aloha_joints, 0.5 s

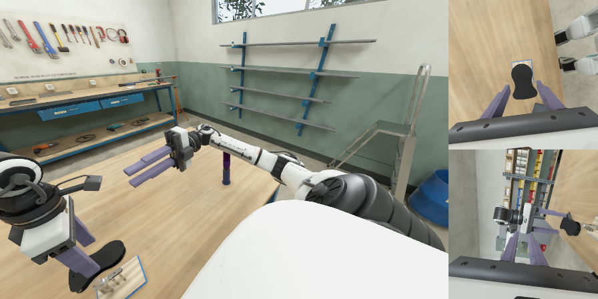R joints 31 54 -21 93 -34 75 15, 450 -171 363, 1 100 0, 1 0 -100, 26. L joints 89 5 -86 75 -92 94 -34, 481 -26 204, 0 0 -100, -97 24 0, 72. Torso joints 383. Base. Head -56 33. Camera 120 -74 613, 47 -69 -55, -83 -56 0
[1.551, 0.089, -1.493, 1.314, -1.607, 1.639, -0.593, 0.56, 0.542, 0.948, -0.370, 1.621, -0.598, 1.314, 0.259, 0.20, 0.383, 0.000, 0.000, 0.000, -0.973, 0.577]

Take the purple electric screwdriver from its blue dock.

[1.551, 0.089, -1.493, 1.313, -1.607, 1.639, -0.593, 0.56, 0.623, 1.015, -0.362, 1.531, -0.702, 1.484, 0.109, 0.49, 0.383, 0.000, 0.000, 0.000, -0.973, 0.577]
